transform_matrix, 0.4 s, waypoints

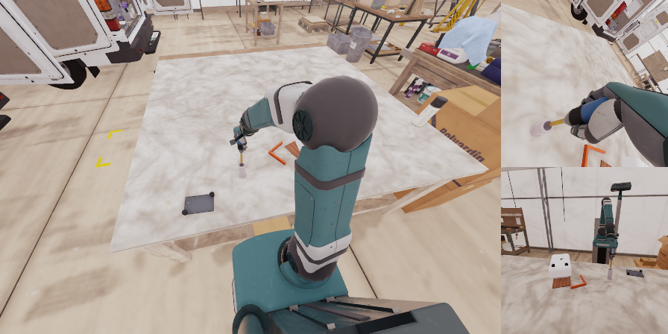R 555 106 235, -3 -11 -99, 95 32 -7, 25, tips 16 26 124, 24 70 125, 6 63 125. Base. Camera 13 161 800, 59 -10 -80, -17 -99 0
matrix: -0.323 0.946 -0.033 0.555 0.942 0.318 -0.109 0.106 -0.092 -0.066 -0.994 0.235; gripper: 0.025; thumb: 0.016 0.026 0.124; index: 0.024 0.070 0.125; middle: 0.006 0.063 0.125
base: 0.000 0.000 0.000

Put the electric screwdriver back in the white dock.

matrix: -0.337 0.941 -0.031 0.551 0.937 0.332 -0.108 0.115 -0.091 -0.066 -0.994 0.231; gripper: 0.011; thumb: 0.019 0.055 0.114; index: 0.021 0.049 0.119; middle: 0.006 0.058 0.123
